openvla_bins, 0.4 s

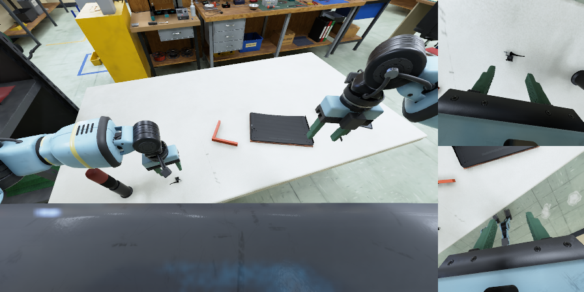R 308 -32 432, 0 56 83, 99 9 -6, 59. L -191 94 577, 4 57 82, -95 28 -14, 62. Base. Head 0 56. Camera 1363, 0 -56 -83

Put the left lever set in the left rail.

128 128 128 128 128 128 138 130 133 134 128 128 128 132 128 128 128 128 128
